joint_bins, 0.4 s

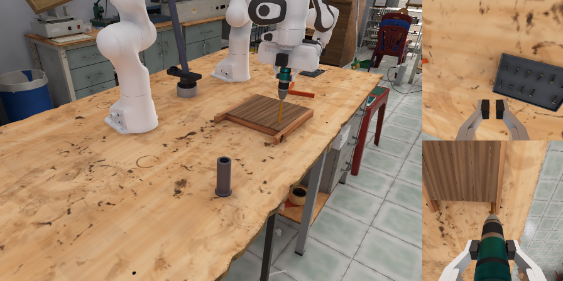R joints 14 6 12 128 -2 47 -61, 538 -121 230, 0 -1 -100, 100 0 0, 35. L joints -18 13 -22 144 16 39 -46, 376 624 84, -14 -22 -97, -14 97 -20, 9. Camera 935 -1072 560, -51 70 -50, 80 59 0

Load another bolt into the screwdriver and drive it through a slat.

128 128 128 128 128 128 128 1 100 144 138 130 142 69 59 30
